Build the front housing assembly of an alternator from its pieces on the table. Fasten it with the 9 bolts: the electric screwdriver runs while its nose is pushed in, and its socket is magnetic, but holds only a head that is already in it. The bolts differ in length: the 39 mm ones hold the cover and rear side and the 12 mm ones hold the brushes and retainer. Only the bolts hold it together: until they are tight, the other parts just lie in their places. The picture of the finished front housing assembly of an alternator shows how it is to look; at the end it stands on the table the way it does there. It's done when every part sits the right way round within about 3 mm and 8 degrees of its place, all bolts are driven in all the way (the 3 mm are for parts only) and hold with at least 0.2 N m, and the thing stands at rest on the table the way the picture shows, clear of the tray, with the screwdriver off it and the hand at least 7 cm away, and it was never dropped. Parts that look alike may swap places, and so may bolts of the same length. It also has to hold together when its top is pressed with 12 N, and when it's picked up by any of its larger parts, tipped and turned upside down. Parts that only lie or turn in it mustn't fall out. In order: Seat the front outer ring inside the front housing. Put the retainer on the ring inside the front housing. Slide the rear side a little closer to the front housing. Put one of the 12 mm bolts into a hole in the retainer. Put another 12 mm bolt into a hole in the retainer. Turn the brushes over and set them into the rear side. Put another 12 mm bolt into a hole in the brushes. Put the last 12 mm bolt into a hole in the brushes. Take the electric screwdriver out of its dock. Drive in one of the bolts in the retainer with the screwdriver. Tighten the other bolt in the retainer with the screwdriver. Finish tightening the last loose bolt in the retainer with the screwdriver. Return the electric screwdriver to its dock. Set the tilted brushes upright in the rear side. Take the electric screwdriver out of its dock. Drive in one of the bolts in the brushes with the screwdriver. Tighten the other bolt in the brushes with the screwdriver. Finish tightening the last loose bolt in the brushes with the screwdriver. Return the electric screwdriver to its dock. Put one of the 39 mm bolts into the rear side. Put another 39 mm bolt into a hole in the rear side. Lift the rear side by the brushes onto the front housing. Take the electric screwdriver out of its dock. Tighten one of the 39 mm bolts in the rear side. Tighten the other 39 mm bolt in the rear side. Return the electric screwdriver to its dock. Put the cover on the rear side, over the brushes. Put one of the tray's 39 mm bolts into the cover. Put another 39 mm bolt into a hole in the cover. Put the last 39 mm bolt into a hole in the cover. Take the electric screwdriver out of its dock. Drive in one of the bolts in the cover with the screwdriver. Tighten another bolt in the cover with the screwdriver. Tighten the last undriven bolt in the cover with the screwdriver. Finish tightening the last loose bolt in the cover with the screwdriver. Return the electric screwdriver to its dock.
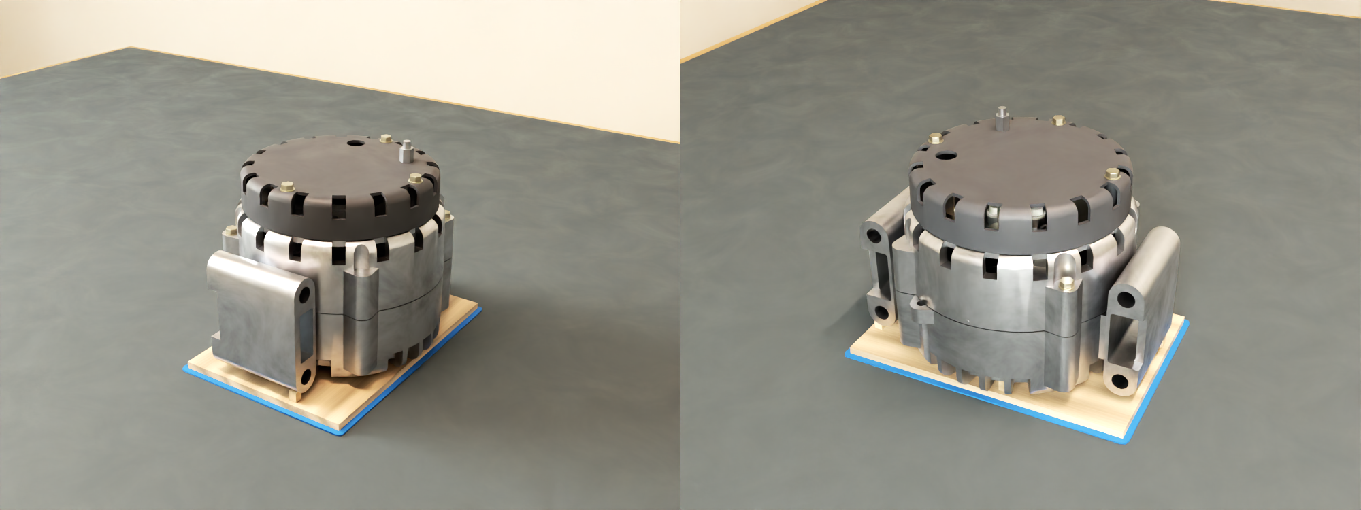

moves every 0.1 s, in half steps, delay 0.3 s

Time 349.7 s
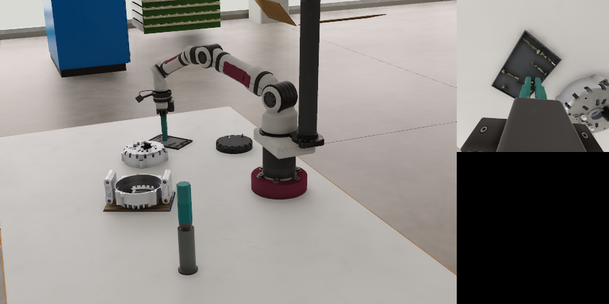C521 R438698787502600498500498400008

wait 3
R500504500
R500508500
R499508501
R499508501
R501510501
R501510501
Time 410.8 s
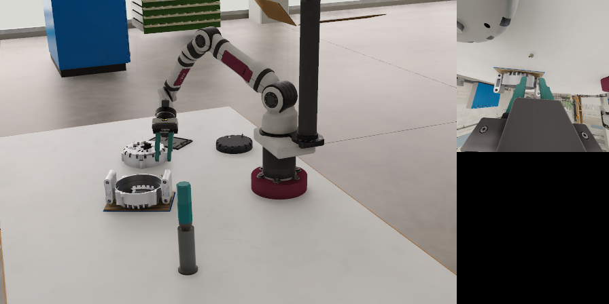C521 R443687710493561421600501491026

R496514504491532502500
R497514503491530502500
R497512503494524503500
R497508503497518503500
R499504501499510501500
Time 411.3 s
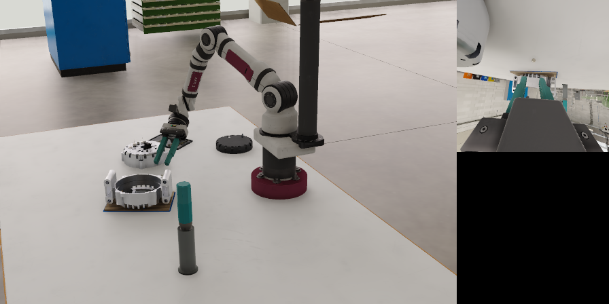C521 R441691711464552423591500458026

hold
hold
hold
hold
hold
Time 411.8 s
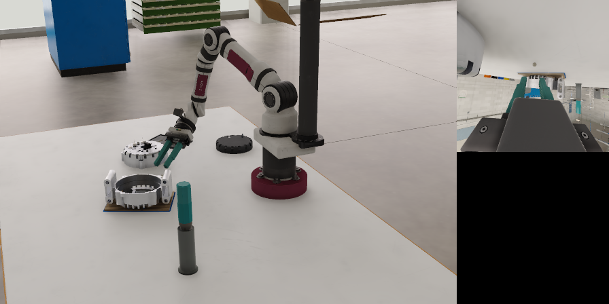C521 R441692712457550425587501450026

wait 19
R499508499500502500487
R499524496
R500530497
R500526500500502500500
R500518500
R500508500
hold
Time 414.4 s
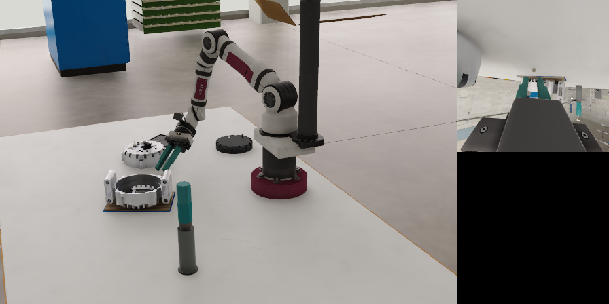C521 R440697711456550425586500449013

hold
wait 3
R500504500
R500508500
R500510500
R499510499
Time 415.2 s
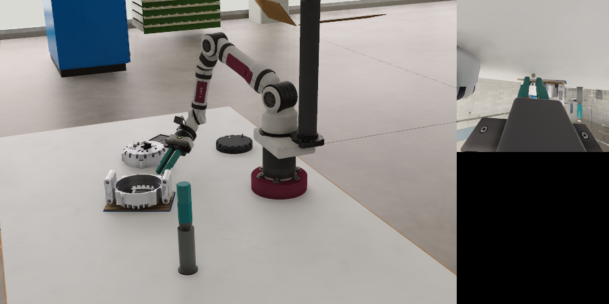C521 R440698711456550426586501449013

R499508499
R500500500
hold
hold
hold
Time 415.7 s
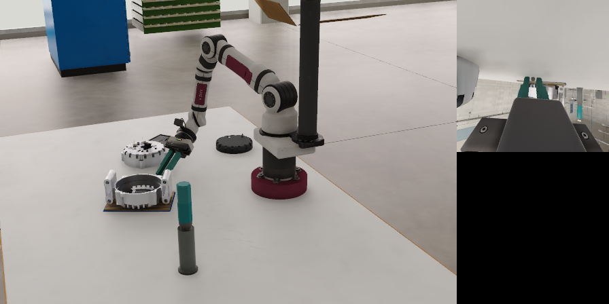C521 R440700711456550426586501449013

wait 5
R501502499
R501502499500500500487
hold
hold
hold
R499498499
R499484499500500500500
R499474499
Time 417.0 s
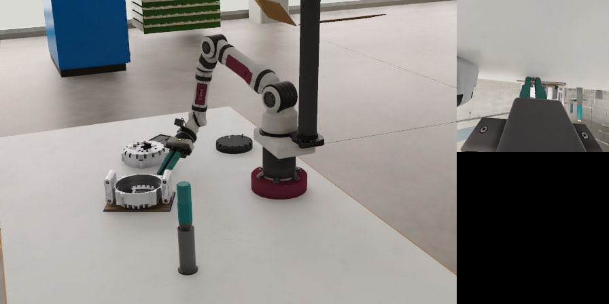C521 R441700711456550426586500449008

R500472500
R500478500
R500488500
hold
hold
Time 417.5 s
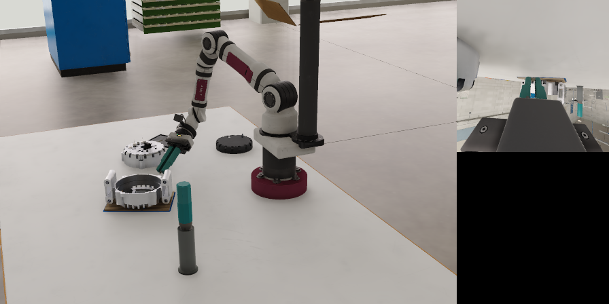C521 R441694711455550426586500449008

hold
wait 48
R499498501501500499500
R495492507507502496500
R490488512515504492500
R485484516520506487500
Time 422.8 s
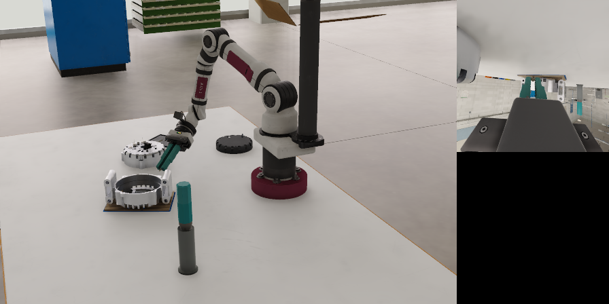C521 R440694711456550426586500449008

R483482520526508484500
R482480522528508483500
R482480525528508483500
R482480527529508482500
R482480527529508482500
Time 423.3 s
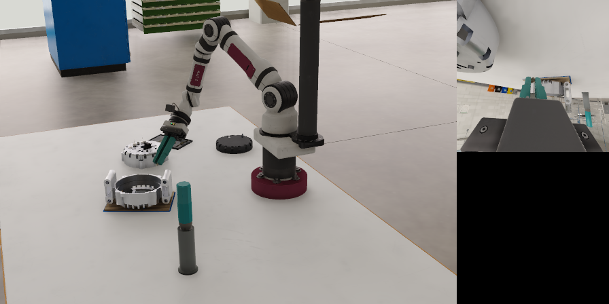C521 R437690716459569440583500444008

R482480527528510480500
R483482529528510480500
R483484529528508480500
R482486527528508480500
R483490529528510480500
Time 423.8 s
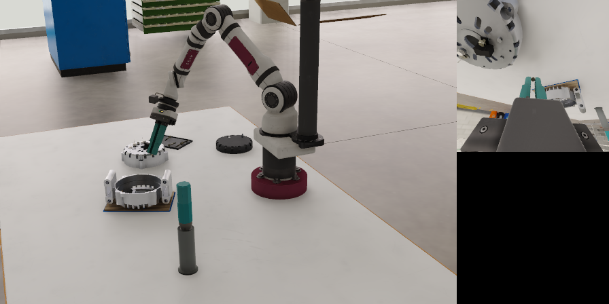C521 R432684724472590467578501437008

R484492530526510479500
R484494530526510479500
R487496531526510479500
R487496531525510477500
R487498531527510476500
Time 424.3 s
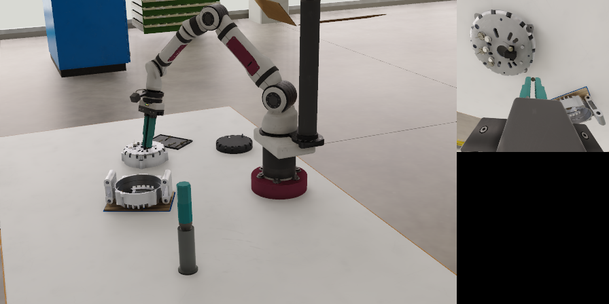C521 R427681732490599492573502431008

R489498532527508476500
R489498532525508477500
R489502529524508481500
R492510524519508485500
R495522513512504489500
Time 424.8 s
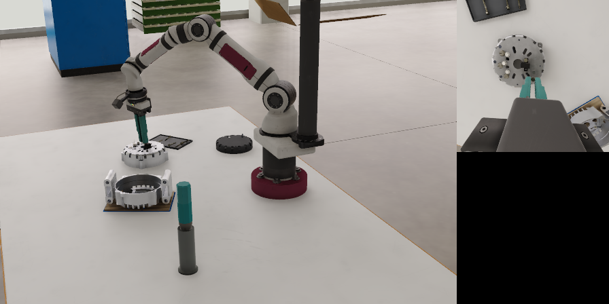C521 R425681740510599512567502426008

R498526504
R499516501
hold
hold
hold
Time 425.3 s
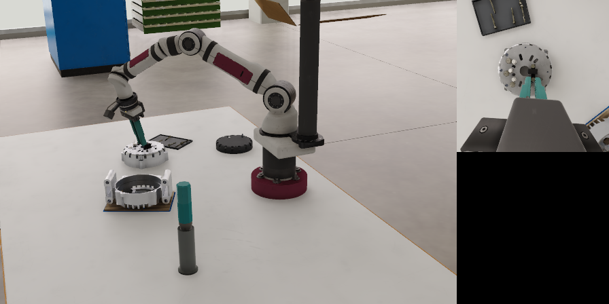C521 R423685743519596521565504424008

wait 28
R501502501
R503504503
R503506503
R503504503
R501504501
R501504501
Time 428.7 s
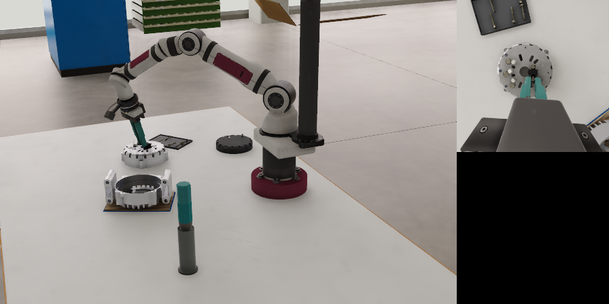C521 R424686744519596521565504424008

R500504500
R500504500
R501504499
hold
R501506499
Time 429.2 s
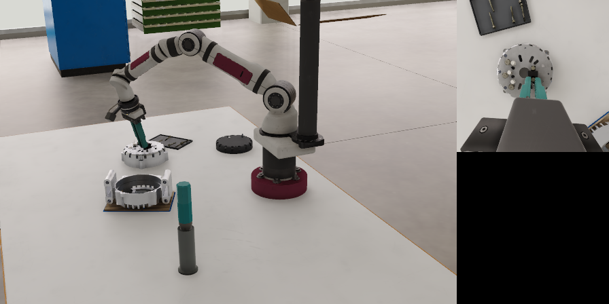C521 R424687744519596521565504424008

R500508500
R500500500
R503502500
hold
hold
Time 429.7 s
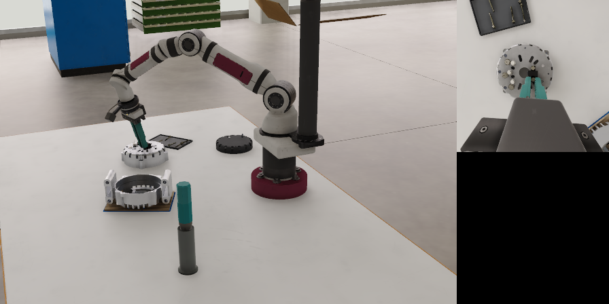C521 R424687744519596521565504424008

R500500500
hold
hold
hold
hold
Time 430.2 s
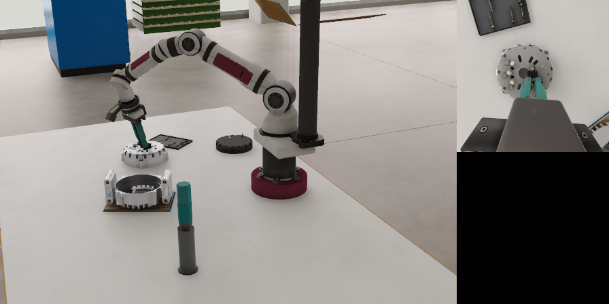C521 R424687744519596521565504424008

hold
hold
hold
hold
hold
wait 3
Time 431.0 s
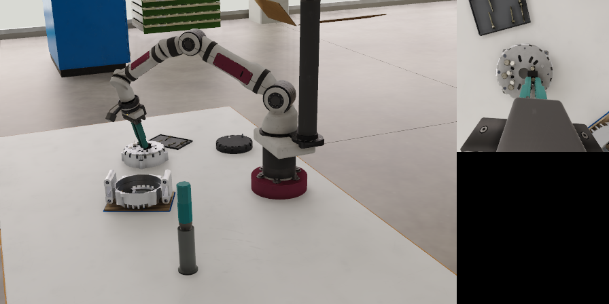C521 R424687744519596521565504424008

hold
hold
hold
hold
hold
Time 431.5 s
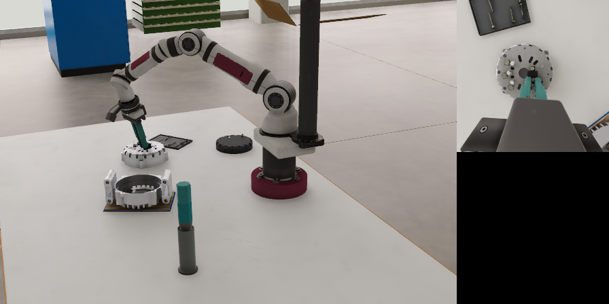C521 R424687744519596521565504424008

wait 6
R501498501501500501500
R501496501503500503500
R500498500503500503500
hold
R500498500504500502500
hold
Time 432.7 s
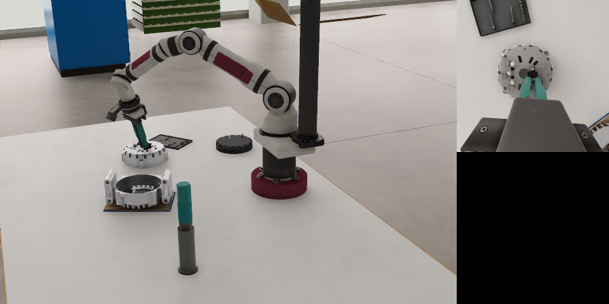C521 R425687744517596522565506424008

R499498501503500503500
R499500501503500503500
R500500500503500503500
hold
R500502500
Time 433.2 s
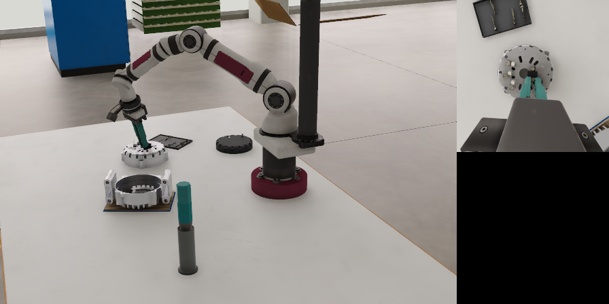C521 R424686744516596525565509424008

R500504500
hold
R500504500
hold
R500504500
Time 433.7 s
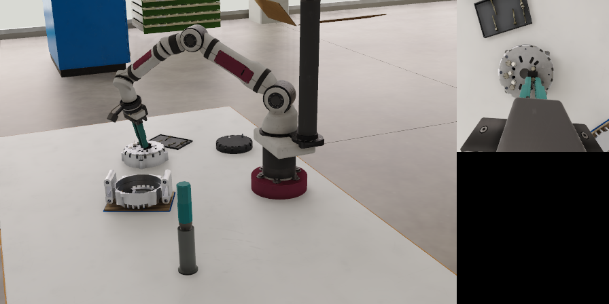C521 R424687744515595526565510424008

R500504500
R500504500
hold
R500502500
hold
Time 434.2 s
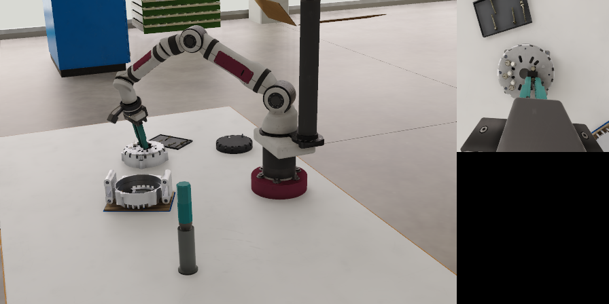C521 R424688744515595526565510424008

hold
hold
hold
hold
R499500501500500500514
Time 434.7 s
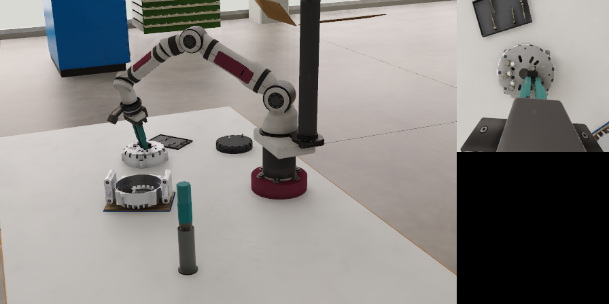C521 R424688744515596526565510424008

R499500501500500500505
R500500500
hold
R499496499
R500486497
R501476499
R501472501
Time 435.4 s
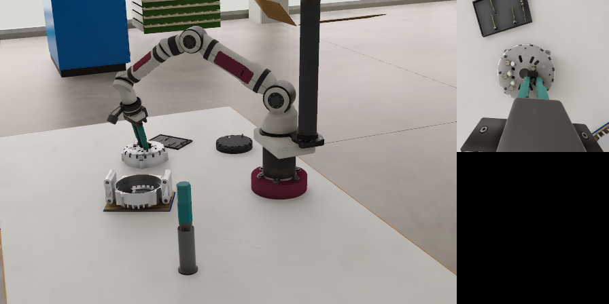C521 R424688744515596526565510424013

R500472503
R500484500
hold
hold
R500500500
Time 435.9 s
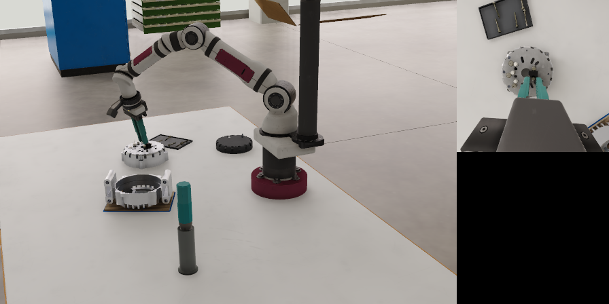C521 R424682744515596526565510424013

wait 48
R499498496500498500540
R488492478500494500540
R478486458500488500540
R470478438499480501534
R467474422497474500500
R466474412497472500500
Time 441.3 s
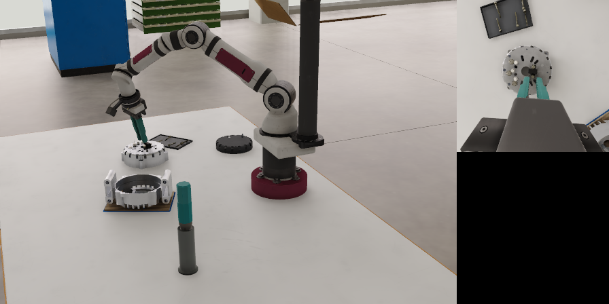C521 R423680741514595526567510427029

R466474406497472500500
R471474402497472500500
R475474401494472500500
R481472401494472500500
R485470400496472498500
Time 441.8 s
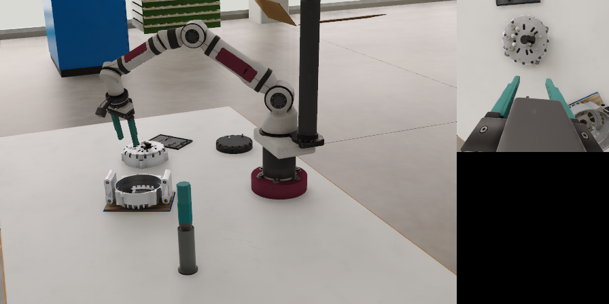C521 R413673718507596528583510445056

R489470396496472498500
R492470396496472498500
R495470394496472498500
R499470395496472498500
R505470395496470498500
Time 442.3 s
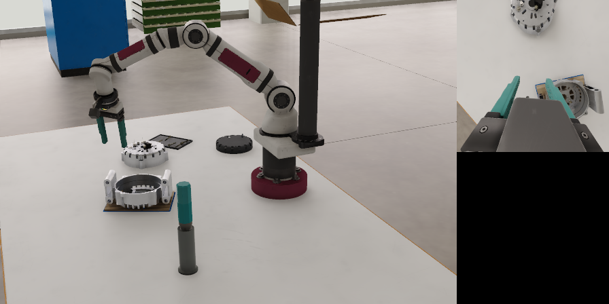C521 R409665691501597526595508469056

R511470396496470498500
R516472399496472498500
R519474399497472497500
R523476401497472497500
R529476404496472498500
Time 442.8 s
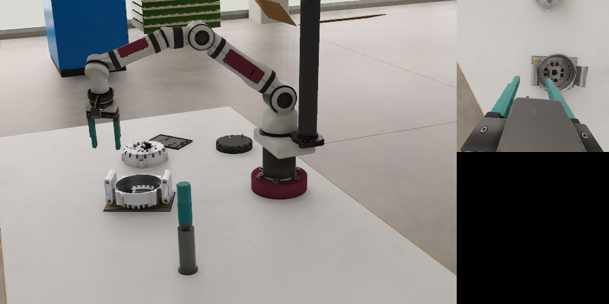C521 R410657662495597523600506496056

R533472405496472498500
R538472408497472497500
R541474409497472497500
R545476407497472497500
R549478412497472497500
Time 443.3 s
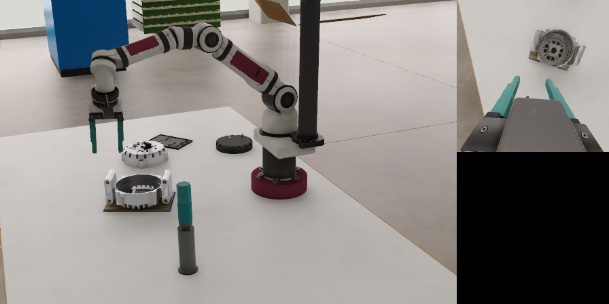C521 R417649635491598520597505522056

R552478415499472496500
R556476416499472496500
R561476418497472497500
R565480420497472497500
R569488421499472496500
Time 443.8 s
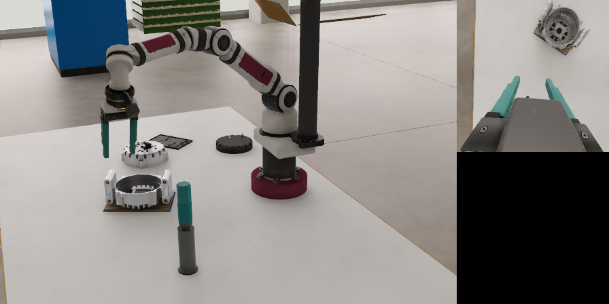C521 R432642608488598516587503550056

R574496424499472496500
R577502427499472496500
R580510433499472496500
R582516439497472497500
R576520447499474499500
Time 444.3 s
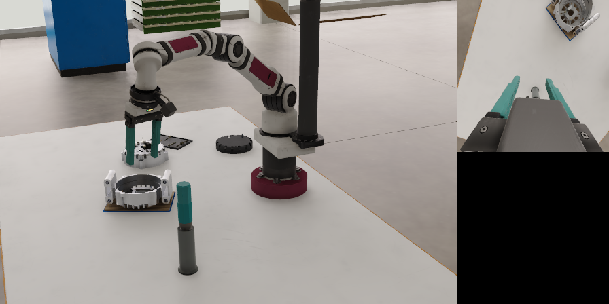C521 R449639589487598512572501569056

R567520458500478497500
R552518469500484497500
R534512478499490499500
R517506490499494499500
R506502497
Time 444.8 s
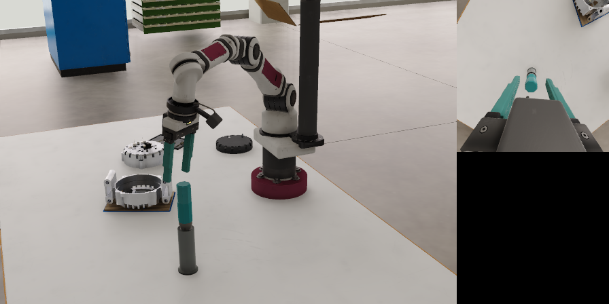C521 R469644575486599509554500584056

hold
hold
hold
hold
hold
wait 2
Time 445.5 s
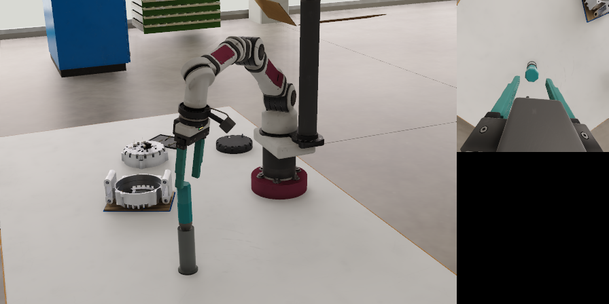C521 R473645572486599508551500586056

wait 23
R499506499
R494524500
R491546502
R491564502
R491570502
R494562503
R496546504499500499500
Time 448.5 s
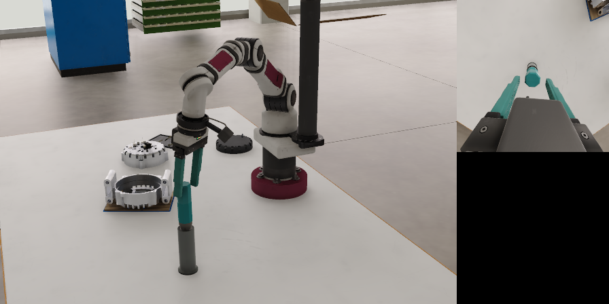C521 R471654573486599508551500586056

R497536503
R496528501
R497516500
hold
hold
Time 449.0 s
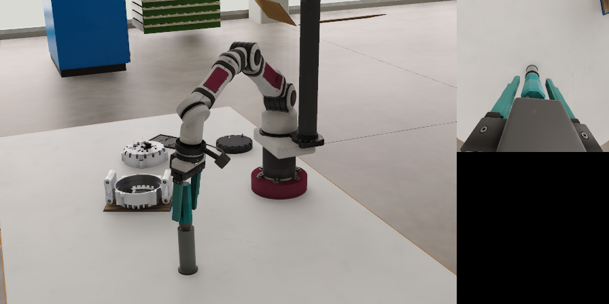C521 R469667573487599508551500586056

R500498500500500500460
R500498500500500500460
R500500500500500500460
R500500500500500500460
hold
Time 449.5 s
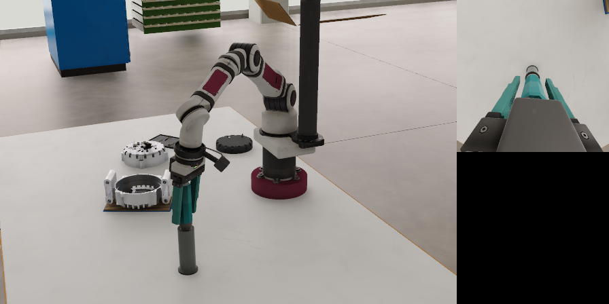C521 R469667573487599508551500586040

hold
R500498500
R500484500
R500468500
R500452500
R500438500
R500422500
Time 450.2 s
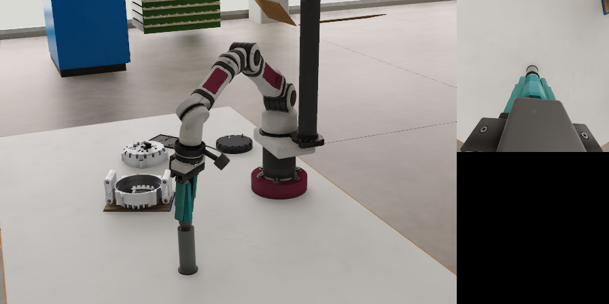C521 R470664573487599508551500586031

R499414499
R500418497
R501430499
R500448500
R500470500
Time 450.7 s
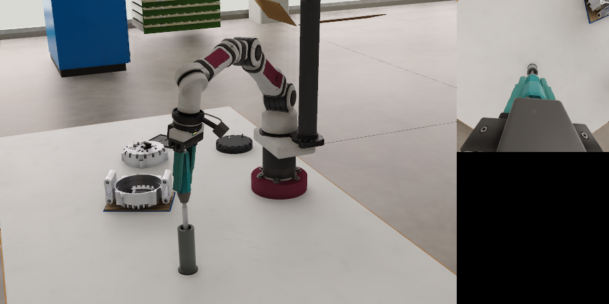C521 R470644573487599507551500586030

R500484500
hold
hold
hold
hold
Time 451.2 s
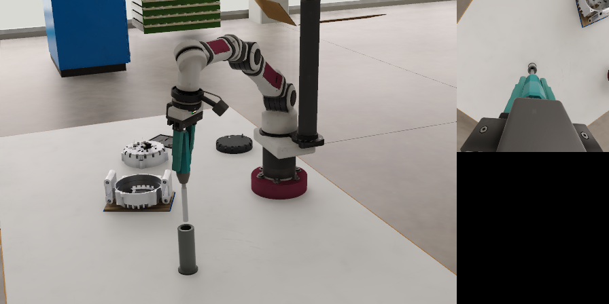C521 R470636573487599508551500586031

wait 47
R499498501
R488500511
R473502527
R457506545500498500500
R443508560
R439510569501498501500
R438512575501498501500
